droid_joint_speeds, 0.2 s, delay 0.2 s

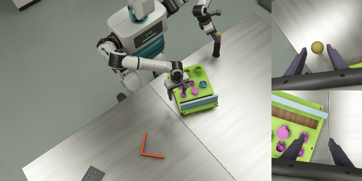R joints 127 12 -127 87 -51 70 69, 484 -75 89, 1 -3 -100, -24 -97 3, 75. L joints 145 58 -118 128 -78 103 -60, 367 328 182, 21 36 -91, 86 -52 0, 62. Torso joints 200. Base. Camera 1211 -631 1663, -49 21 -85, 58 80 -14

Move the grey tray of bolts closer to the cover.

[-0.08, 0.56, 0.06, 0.20, -0.50, 0.23, -0.91, 0.10, 0.00, 0.00, 0.00, 0.00, 0.00, 0.00, 0.00, 0.52, -0.001, 0.000, 0.000, 0.00]
